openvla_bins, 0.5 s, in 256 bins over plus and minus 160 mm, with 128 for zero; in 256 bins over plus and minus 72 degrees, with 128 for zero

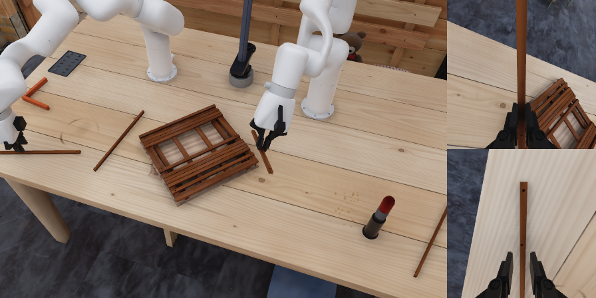R -707 -20 1381, 1 62 78, -1 -78 62, 26. L 119 -21 1175, -28 89 35, -96 -23 -19, 10. Camera 1122, -1 -62 -78

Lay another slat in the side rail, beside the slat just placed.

128 128 128 128 128 128 74 123 128 131 127 129 129 0
